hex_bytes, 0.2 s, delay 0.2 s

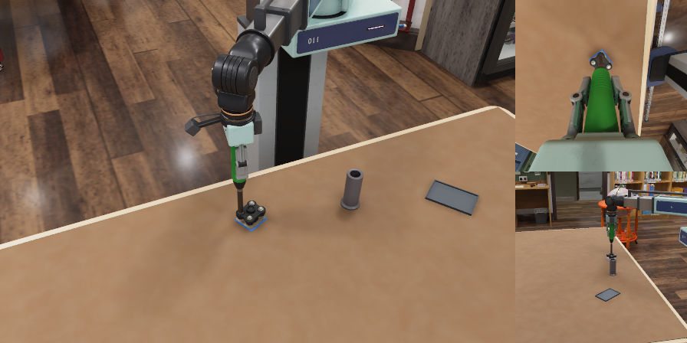R -38 707 827, 1 100 1, -23 -1 97, 33. Base. Camera 879, 0 66 75, 100 0 0

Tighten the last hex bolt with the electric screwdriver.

7FE800805800800800C2B800800800
